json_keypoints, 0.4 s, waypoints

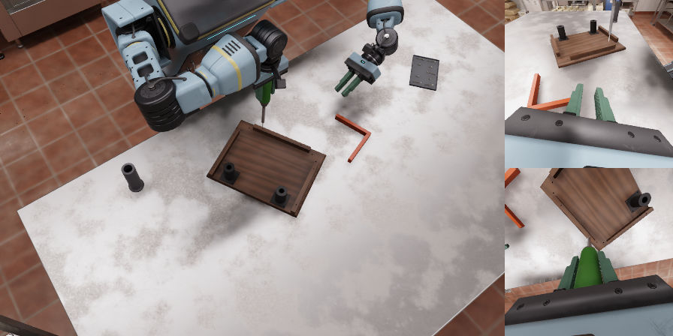R 379 -29 989, -1 0 -100, -1 -100 0, 34. L 432 250 855, 8 -89 -46, -97 3 -22, 22. Base. Camera 986 -524 1961, -39 29 -88, 59 81 1
{"right": {"points": [379.7, -28.9, 1109.3, 379.0, -2.1, 989.3, 378.4, -55.6, 989.3]}, "left": {"points": [422.9, 356.9, 909.2, 411.8, 251.1, 849.8, 453.1, 249.9, 859.4]}, "base": [0.0, 0.0, 0.000]}

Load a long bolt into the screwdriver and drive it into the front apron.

{"right": {"points": [380.4, -29.3, 1103.0, 379.4, -19.2, 983.0, 379.1, -39.2, 983.0]}, "left": {"points": [458.2, 436.0, 924.5, 435.5, 355.1, 836.4, 473.0, 342.9, 847.5]}, "base": [-0.1, 0.2, 0.000]}
